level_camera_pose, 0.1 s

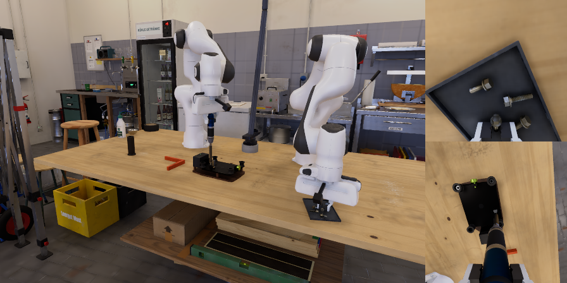R -8 207 1185, 0 100 0, -68 0 -73, 30. L 388 452 858, 0 100 0, -81 0 59, 10. Camera 1229, 0 25 97, 100 0 0
R498552546500600500432500427030 L597613464500600500419500559010

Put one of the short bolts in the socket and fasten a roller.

R498552546500600500432500427000
